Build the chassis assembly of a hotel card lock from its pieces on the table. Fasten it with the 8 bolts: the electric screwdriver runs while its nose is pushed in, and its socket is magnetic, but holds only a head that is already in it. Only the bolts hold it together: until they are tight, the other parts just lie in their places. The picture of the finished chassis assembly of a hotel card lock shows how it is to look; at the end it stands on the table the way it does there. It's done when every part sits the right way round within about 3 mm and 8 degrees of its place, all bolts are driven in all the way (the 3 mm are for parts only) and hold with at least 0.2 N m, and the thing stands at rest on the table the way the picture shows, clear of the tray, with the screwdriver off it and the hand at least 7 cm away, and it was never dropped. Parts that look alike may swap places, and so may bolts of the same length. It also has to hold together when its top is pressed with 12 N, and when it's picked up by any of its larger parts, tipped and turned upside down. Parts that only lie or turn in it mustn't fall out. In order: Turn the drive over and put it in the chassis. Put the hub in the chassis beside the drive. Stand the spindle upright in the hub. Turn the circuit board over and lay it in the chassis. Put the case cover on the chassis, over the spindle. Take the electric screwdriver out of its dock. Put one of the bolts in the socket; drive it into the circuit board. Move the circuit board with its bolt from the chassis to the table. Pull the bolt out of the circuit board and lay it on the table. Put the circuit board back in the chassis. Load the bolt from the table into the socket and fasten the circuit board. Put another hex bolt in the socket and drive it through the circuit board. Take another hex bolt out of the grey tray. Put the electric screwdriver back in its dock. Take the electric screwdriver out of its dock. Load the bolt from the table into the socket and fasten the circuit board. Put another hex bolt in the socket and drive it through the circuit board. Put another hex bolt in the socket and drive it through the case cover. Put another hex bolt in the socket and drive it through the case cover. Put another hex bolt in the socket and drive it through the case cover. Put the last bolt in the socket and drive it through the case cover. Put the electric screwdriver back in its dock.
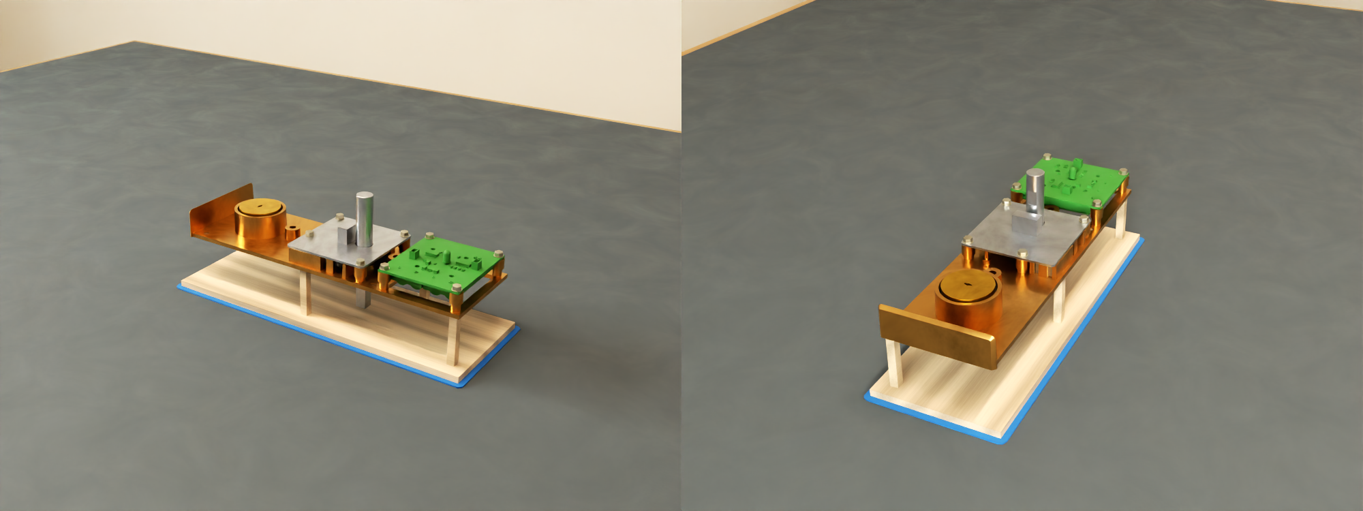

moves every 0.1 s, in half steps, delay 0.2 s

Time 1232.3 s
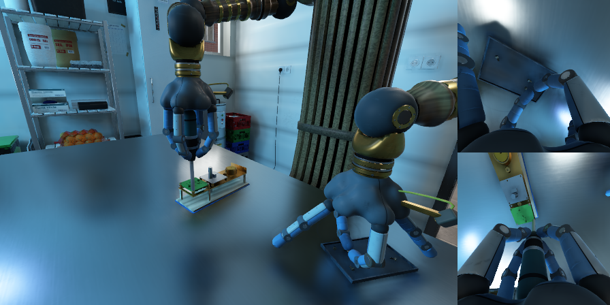C518 R476541380499600501477500403024t500479678i521500678m500523678r477499678e464439480 L563581337500600499493499400008t500514663i646500658m500487663r354500657e662482352

Rt496528482
Rt496528482
Rt496528482
R503508504t496528482m495461471r541496469
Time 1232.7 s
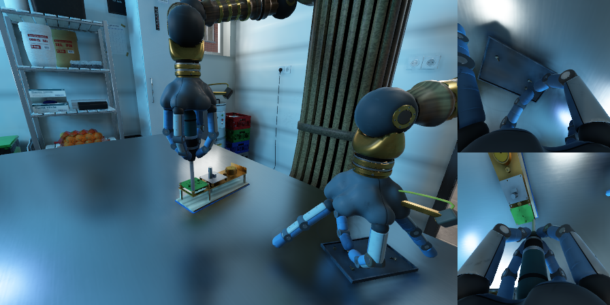C518 R476541380499600501477500403024t500479678i521499678m501523678r477500678e464439480 L563581337500600499493499400008t500514663i646500658m500487663r354500657e662482352

Rt496528482i464503475r540496470e614780543
Rt496528482r538497472
Rt500529481i461501471m501462472r539502472
Rt500530480r540504471
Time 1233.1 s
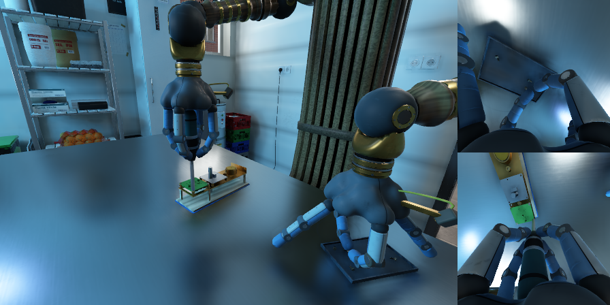C518 R477541379498600501480501402024t500478679i520500678m497522677r476497678e468454481 L563581337500600499493499400008t500514663i646500658m500487663r354500657e662482352

hold
R496508513m501461472r539502472
R501506506m499462472
R503510504i460503470r538498472
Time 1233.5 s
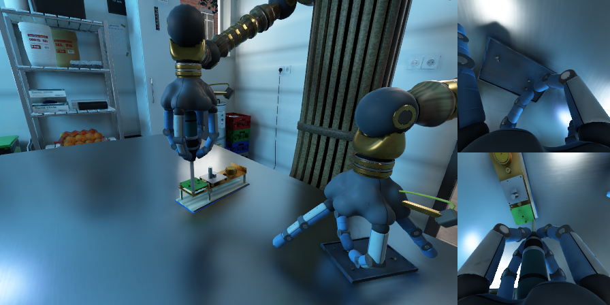C518 R476541380499600501477501403025t500479678i521498678m502523678r477501678e478474485 L564581336500600499493499400008t500514663i646500658m500487663r354500657e662482352

hold
hold
R501508504
hold
